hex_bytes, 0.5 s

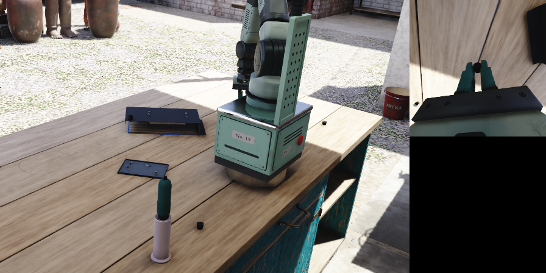R 202 610 1697, 3 100 -6, -99 4 12, 17. Camera 1478, 3 40 91, 100 -8 0

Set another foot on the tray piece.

9DDD4C7F67E777E3AAFED
